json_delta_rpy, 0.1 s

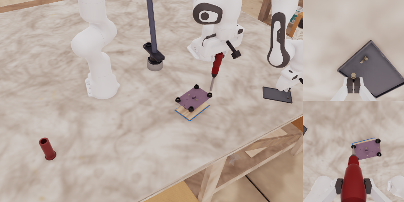R 434 74 1066, 0 0 -100, 0 -100 0, 37. L 571 507 798, 1 0 -100, 1 -100 0, 3. Camera 1107 -635 1705, -63 34 -70, 48 88 0

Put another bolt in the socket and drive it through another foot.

{"right": {"grip": 0.34}, "left": {"position": {"x": -3.2, "y": -7.7, "z": 5.1}, "rotation": {"roll": -1.6, "pitch": -0.7, "yaw": -1.9}, "grip": 0.00}}
